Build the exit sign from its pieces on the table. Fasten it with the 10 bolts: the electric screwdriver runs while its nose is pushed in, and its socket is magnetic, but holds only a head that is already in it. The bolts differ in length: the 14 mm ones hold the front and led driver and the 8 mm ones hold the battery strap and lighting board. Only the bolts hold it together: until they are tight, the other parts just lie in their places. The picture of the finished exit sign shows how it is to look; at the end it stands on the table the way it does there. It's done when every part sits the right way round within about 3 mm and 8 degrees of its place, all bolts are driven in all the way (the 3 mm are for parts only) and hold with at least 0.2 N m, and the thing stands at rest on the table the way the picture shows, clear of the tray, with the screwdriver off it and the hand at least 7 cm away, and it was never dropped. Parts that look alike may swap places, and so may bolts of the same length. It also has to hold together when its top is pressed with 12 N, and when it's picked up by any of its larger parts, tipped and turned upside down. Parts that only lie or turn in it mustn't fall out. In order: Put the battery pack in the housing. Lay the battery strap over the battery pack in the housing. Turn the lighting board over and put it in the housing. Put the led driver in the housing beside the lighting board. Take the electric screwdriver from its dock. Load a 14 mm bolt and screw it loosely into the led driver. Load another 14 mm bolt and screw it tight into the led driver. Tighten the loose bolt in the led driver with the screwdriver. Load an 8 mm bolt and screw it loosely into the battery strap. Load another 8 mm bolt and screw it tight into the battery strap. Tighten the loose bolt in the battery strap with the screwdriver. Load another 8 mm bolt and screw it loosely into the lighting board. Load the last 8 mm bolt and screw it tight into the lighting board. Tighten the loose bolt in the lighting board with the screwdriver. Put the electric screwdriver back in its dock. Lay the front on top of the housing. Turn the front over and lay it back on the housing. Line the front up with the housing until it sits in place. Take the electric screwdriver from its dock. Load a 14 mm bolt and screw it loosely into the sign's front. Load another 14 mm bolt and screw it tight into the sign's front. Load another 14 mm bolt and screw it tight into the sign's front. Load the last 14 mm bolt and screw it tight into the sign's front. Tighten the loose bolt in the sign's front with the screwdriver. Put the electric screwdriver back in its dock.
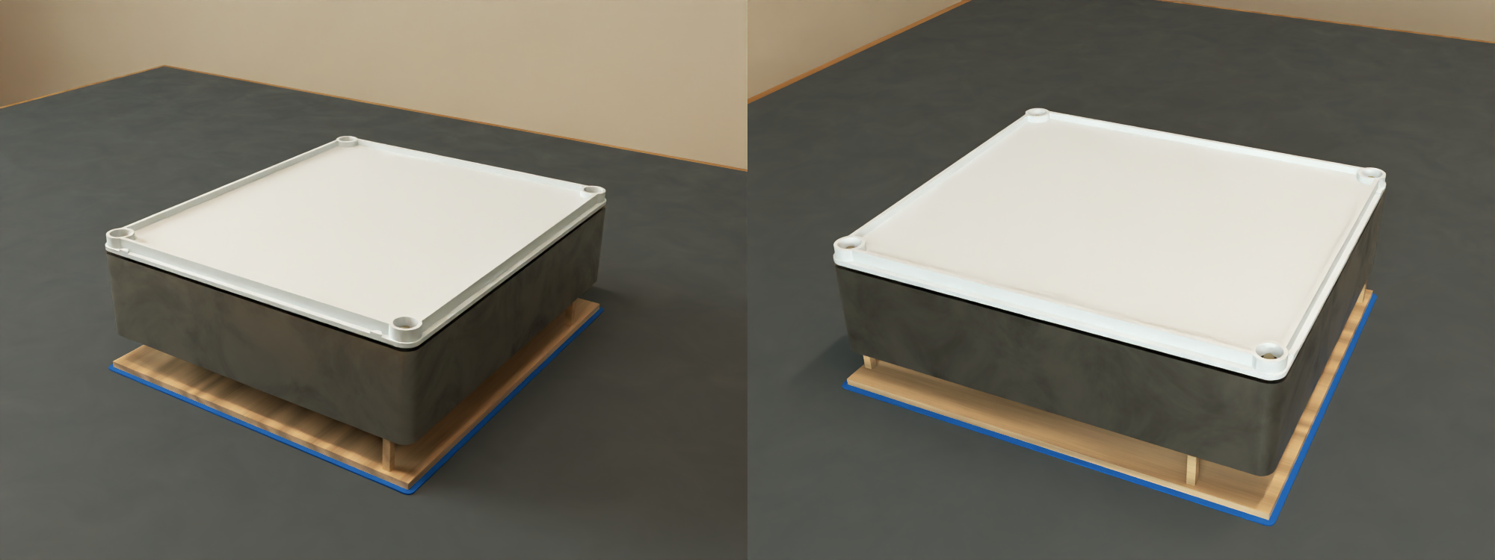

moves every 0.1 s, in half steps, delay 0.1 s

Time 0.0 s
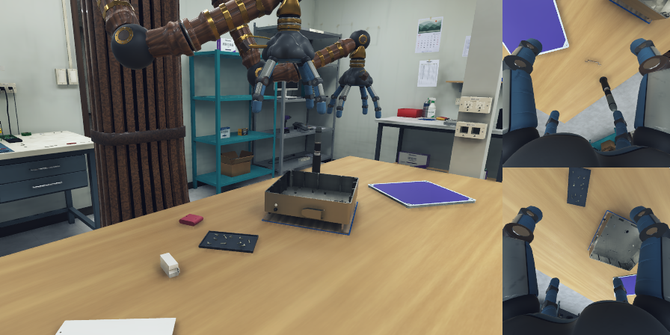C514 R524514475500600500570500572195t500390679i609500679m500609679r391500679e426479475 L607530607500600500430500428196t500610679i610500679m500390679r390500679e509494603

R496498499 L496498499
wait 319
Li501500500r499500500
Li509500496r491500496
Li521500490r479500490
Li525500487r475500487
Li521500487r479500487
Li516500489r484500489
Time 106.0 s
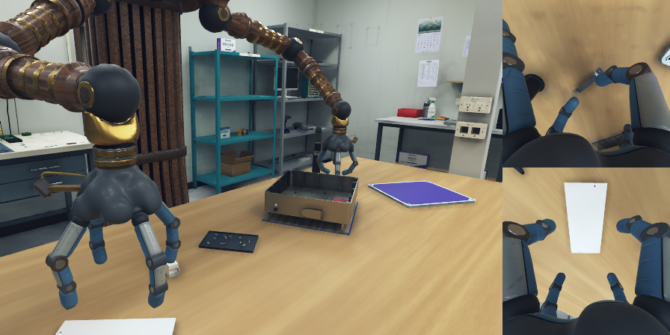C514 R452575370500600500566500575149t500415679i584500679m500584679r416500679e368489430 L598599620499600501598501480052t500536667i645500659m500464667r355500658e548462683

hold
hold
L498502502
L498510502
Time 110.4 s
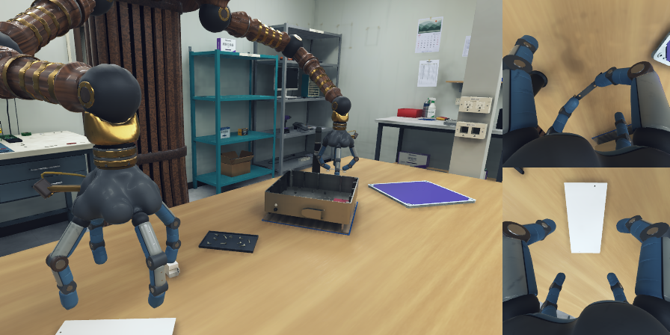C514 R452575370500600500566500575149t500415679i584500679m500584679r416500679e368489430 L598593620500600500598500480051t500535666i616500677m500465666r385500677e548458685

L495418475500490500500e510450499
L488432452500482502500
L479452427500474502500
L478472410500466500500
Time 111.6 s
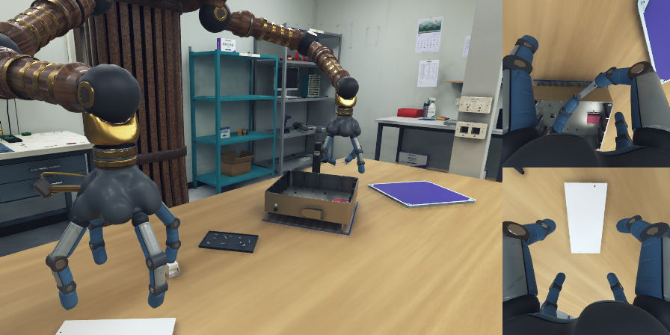C514 R452575370500600500566500575149t500415679i584500679m500584679r416500679e368489430 L588575568499600500588501547051t500535666i616500677m500465666r385500677e563458661

L478500404498460500500t500496498
L480498407498462500500
L478494406500462500500
L476494404500462498500t500495497m500507497
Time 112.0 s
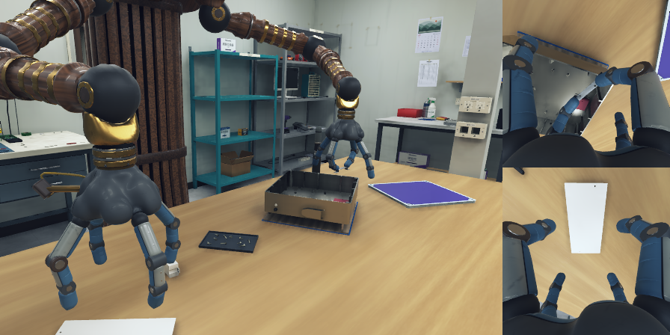C514 R452575370500600500566500575149t500415679i584500679m500584679r416500679e368489430 L584575546499600500569501572051t500535666i616500677m500465665r385500677e567464644

L477498402498462498500e508524406
L478508408498464500500
L481520417498468500500
L486536440498476498500
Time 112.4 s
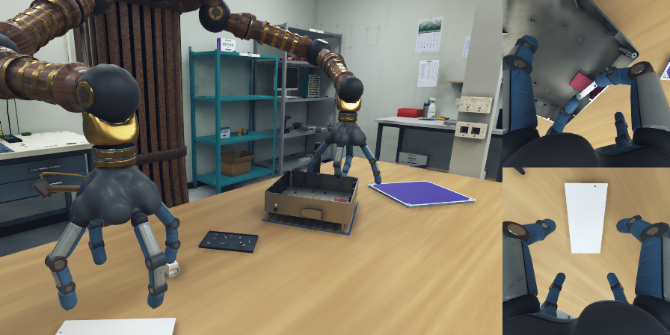C514 R452575369500600500566500575149t500415679i584500679m500584679r416500679e368489430 L579576525499600500546500589051t500535666i616500677m500465666r385500677e569470626

L493550465498486498500e488534450
L498556488498494500500
L498556500498498500500
R499498504 L499544504
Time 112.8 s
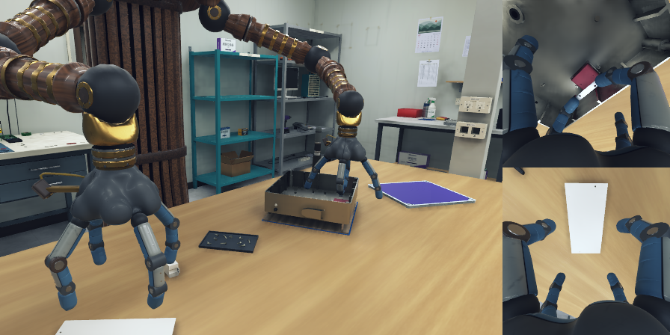C514 R452575369500600500566500575149t500415679i584500679m500584679r416500679e368489430 L578587518499600500537500593051t500535666i616500677m500465666r385500677e567477615

L500526502
L502512502
hold
hold
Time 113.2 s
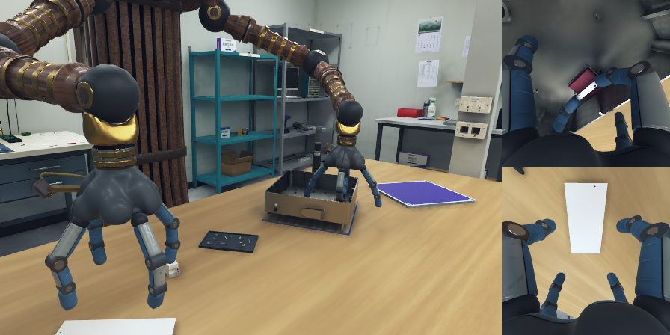C514 R452575370500600500566500575149t500415679i584500679m500584679r416500679e368489430 L578593518500600500537500593051t500535666i616500677m500465666r385500677e565481614

hold
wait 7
L498498502500498500500
hold
Lm501507497
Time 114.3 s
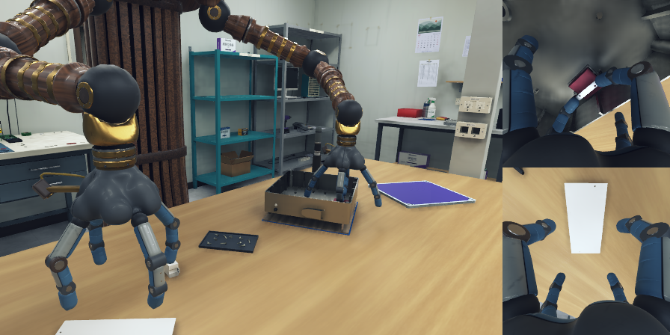C514 R452575370500600500566500575149t500415679i584500679m500584679r416500679e368489430 L578593518500600500536500593051t500535666i616500677m500465666r385500677e565481614

hold
hold
Lm500507497
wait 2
L500500502
hold
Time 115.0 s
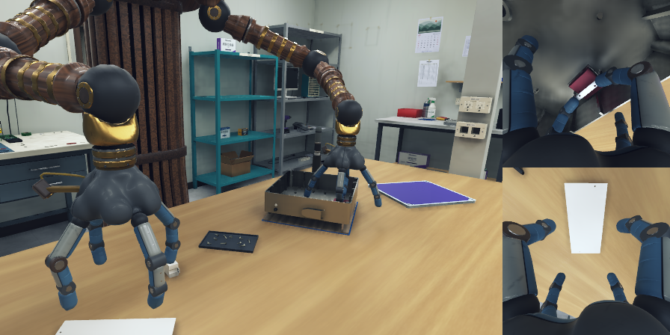C514 R452575370500600500566500575149t500415679i584500679m500584679r416500679e368489430 L578593518500600500536500593051t500535666i616500677m500465666r385500677e565482614

L497502504502502500500
L496506503
L496506501
L498506502
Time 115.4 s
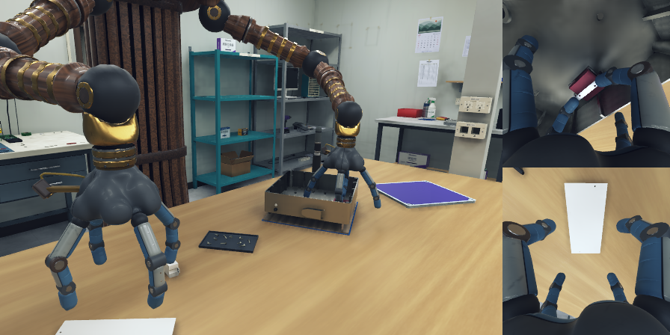C514 R452575370500600500566500575149t500415679i584500679m500584679r416500679e368489430 L577594518500600501537499593051t500535666i616500677m500465666r385500677e565482613

L497506504
L499506504
L500504502
L500504502
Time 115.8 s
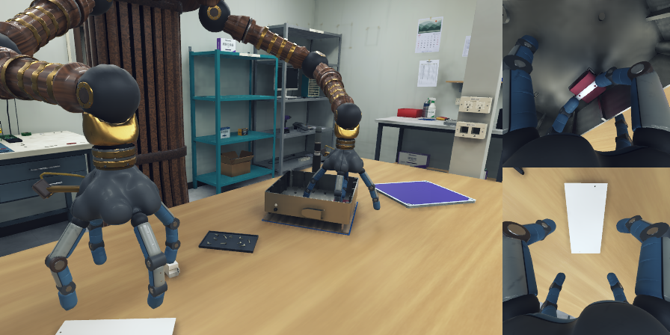C514 R452575370500600500566500575149t500415679i584500679m500584679r416500679e368489430 L577595518500600501537499593051t500535666i616500677m500465666r385500677e565483613

L500504502
hold
L500504502
Le502498486
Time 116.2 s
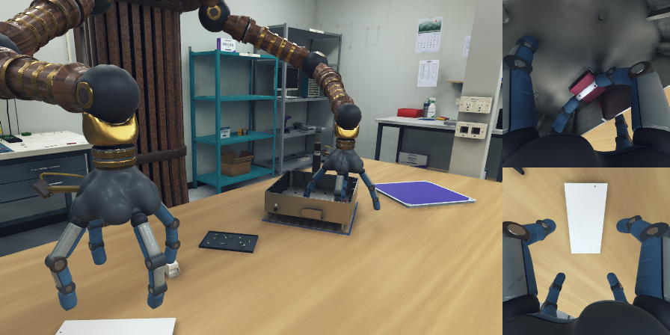C514 R452575370500600500566500575149t500415679i584500679m500584679r416500679e368489430 L577595518500600501537499593051t500536666i616500677m500465665r385500677e565483613

hold
hold
Lt500496498m499505498
Lt500498499m500502499
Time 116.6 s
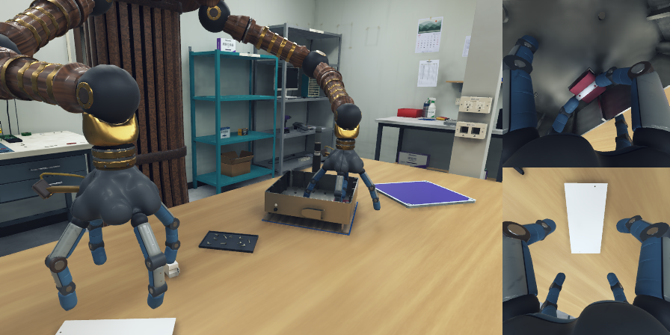C514 R452575370500600500566500575149t500415679i584500679m500584679r416500679e368489430 L577596518500600501537499593051t500536666i616500677m501465665r385500677e565482612

Lt500500501m500500501
Lt500501502m500499502
Lt500503504m500498504
Lm500497504
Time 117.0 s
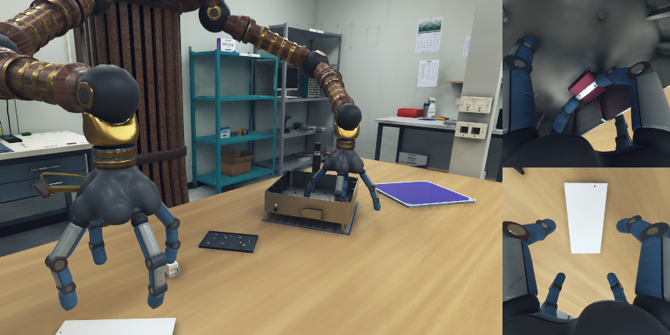C514 R452575370500600500566500575149t500415679i584500679m500584679r416500679e368489430 L577596518500600501537499593052t500536667i616500677m500464666r385500677e565482612

hold
L500500502500500500500t500501501m501499502
Lt500500499
L498498502t500499498
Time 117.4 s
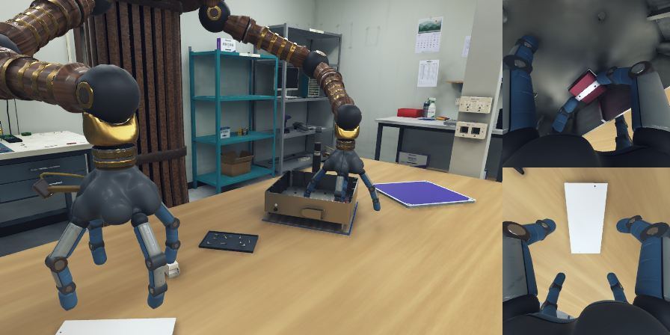C514 R452575370500600500566500575149t500415679i584500679m500584679r416500679e368489430 L577596518500600501537499593058t500539670i616500677m501462670r385500677e565482612

L498496502t500498498
L497488504
L498480502
L500462502t500501502i510500495m499500499r490500495
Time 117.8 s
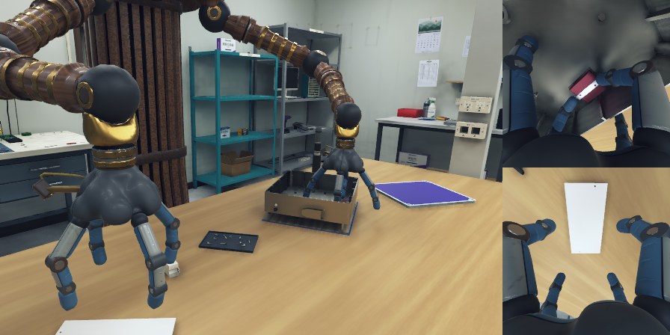C514 R452575370500600500566500575149t500415679i584500679m500584679r416500679e368489430 L577594518500600501537499593057t500537668i616500677m501461671r385500677e565482613

L500442500i519500490r483500491
L500430502i520500488r483500490
L500428502t500501501i516500489r484500489e514462504
L498442502i512500491m500499500r487500490
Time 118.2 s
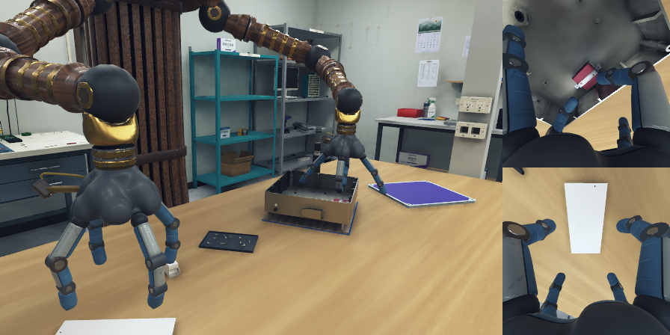C514 R452575370500600500566500575149t500415679i584500679m500584679r416500679e368489430 L577582518500600501537499593058t500539670i634500667m500462670r369500668e567477615

L498462500i509500493
L500482502i506500495r494500496
hold
Lr497500498
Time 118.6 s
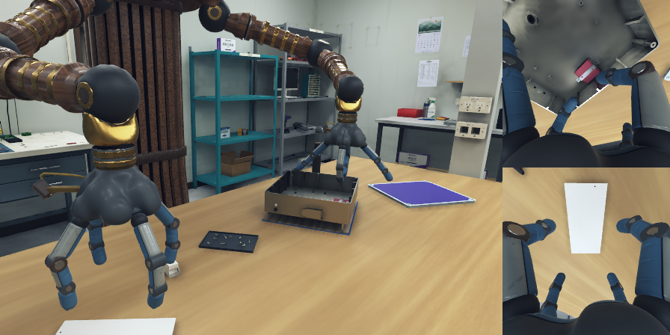C514 R452575370500600500566500575149t500415679i584500679m500584679r416500679e368489430 L577574518500600501537499593059t500539670i645500658m500461670r356500659e569471617

hold
hold
Lr499500499
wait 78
Lt500509505i496500503m500491505r505500504
Lt500532512i485500511m500473510r516500512
Lt500553511i476500515m500452511r528500518
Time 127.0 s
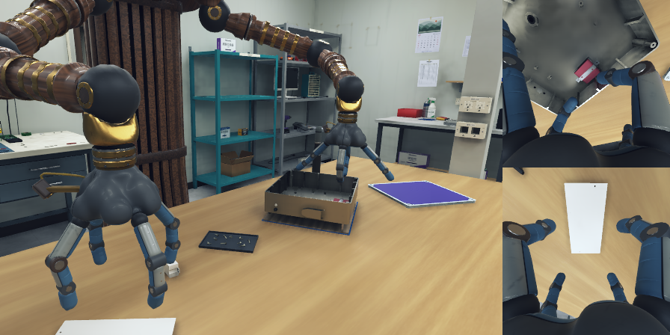C514 R452575370500600500566500575149t500415679i584500679m500584679r416500679e368489430 L577575518500600501537499593063t500541672i644500659m500459671r355500658e569471617

Lt500556503i474500514m500441504r530500517
Li480500508r522500510
Lt500518496m500475496
Lt500508497
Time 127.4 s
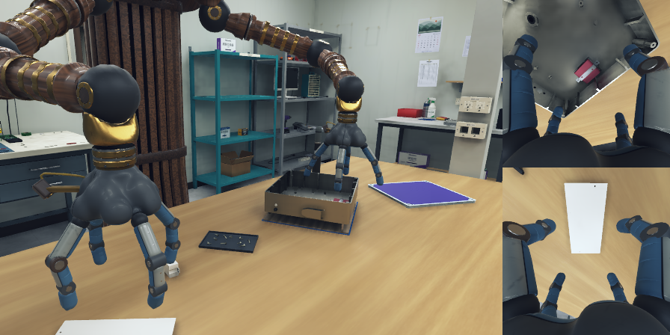C514 R452575370500600500566500575149t500415679i584500679m500584679r416500679e368489430 L577575518500600501537499593185t500603681i614500678m500399681r386500677e569471617

Lm500497499
Lt500502500
Lt500499500
R500504502 Lt500490500i494500500m500505500r506500500
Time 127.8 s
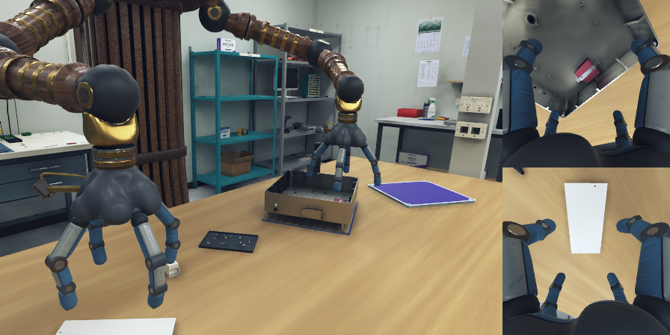C514 R452575370500600500566500575149t500415679i584500679m500584679r416500679e368489430 L577575518500600501537499593196t500611678i609500679m500391679r391500679e569471617

R498518500 Lt500487500i489500500m500511500r512500500
R500540500 Lt500489500i488500500m500512500r512500500
R502560502500502500500 Lt500492500i489500500m500511500r512500500
R501570504 Lt500495500i489500500m500511500r512500500
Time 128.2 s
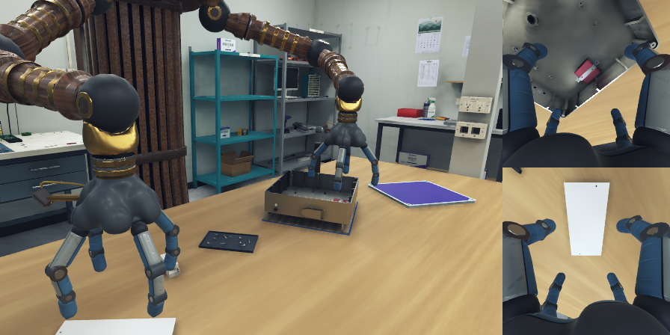C514 R452580369500600500566500575149t500415679i584500679m500584679r416500679e369491431 L577575518500600501537499593178t500598679i599500679m500401679r402500679e569471617

R499566504 Lt500496500i489500500m500511500r511500500
R499552504 Lt500495500i496500500m500504500r505500500
R498532502 Lt500493500i496500500m500504500r503500500
R497516504 Lt500501500i495500500m500505500r506500500
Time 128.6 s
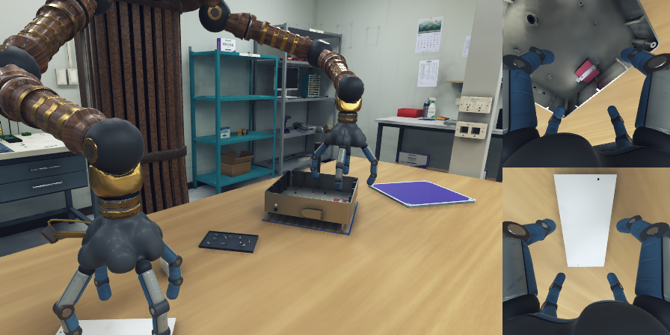C514 R452594369499600501567500575149t500415679i584500679m500584679r416500679e375496434 L577575518500600501537499593159t500591679i587500679m500413679r414500679e569471617

R497504504498500500500 Lt500492501i480500500m500520500r520500500
R498498502 Lt500479500i465500497m500536497r534500497
Lt500474499i466500496m500534496r532500497
Lt500504499i516500500m500484500r483500500
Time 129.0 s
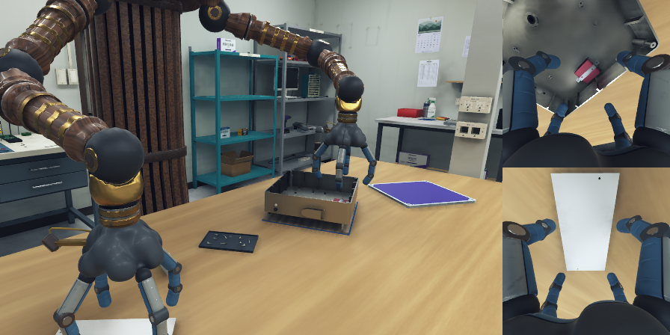C514 R452597370500600500567500575149t500415679i584500679m500584679r416500679e375497435 L577575518500600501537499593130t500580680i569500679m500431679r432500678e569471617

Lr471500502
hold
hold
hold
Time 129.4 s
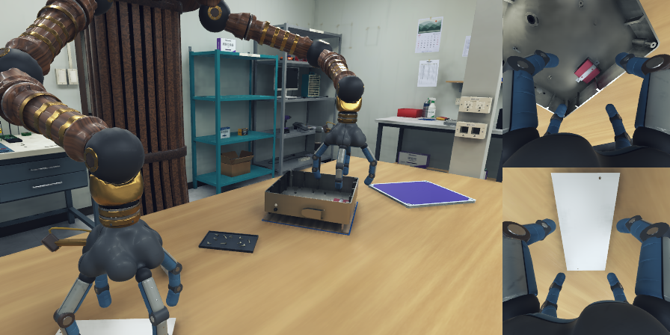C514 R452597369500600500567500575149t500415679i584500679m500584679r416500679e375497435 L577575518500600501537499593145t500583679i581500679m500418679r418500679e569471617

R498500502
R498506502
R498512502
R496518501e516500498
